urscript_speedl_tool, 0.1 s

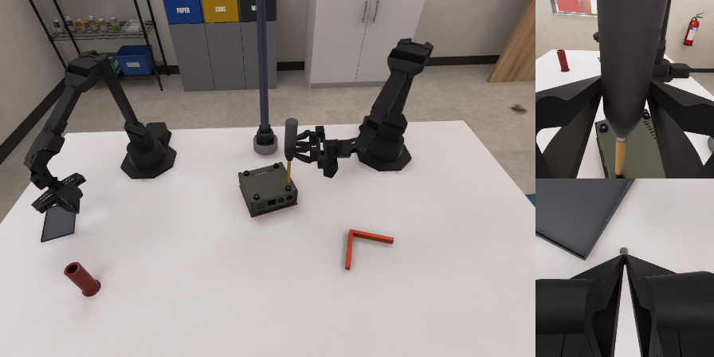R -637 757 607, 10 99 -4, 51 -2 86, 2. L 49 557 670, -99 9 6, 6 0 100, 35. Camera 810, -2 71 70, 100 2 0

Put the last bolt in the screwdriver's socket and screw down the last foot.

speedl(in_tool([-0.193, 0.123, -0.024, -0.16, -0.42, 0.78]), a=5) # right
rq_move(255) # right
speedl(in_tool([0.000, 0.000, 0.000, 0.00, 0.00, 0.00]), a=5) # left
rq_move(160) # left
